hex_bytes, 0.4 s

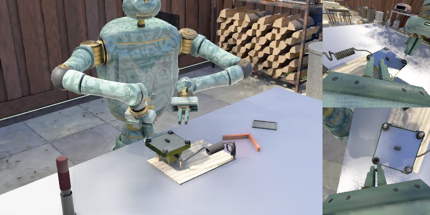R -74 725 1400, 14 94 31, 91 0 -41, 7. L 78 705 1478, -12 36 -92, -99 6 15, 15. Base. Camera 1623, -1 40 92, 100 2 0

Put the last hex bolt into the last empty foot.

8677FD82F800800800FFD800800800800800800DE0800800800
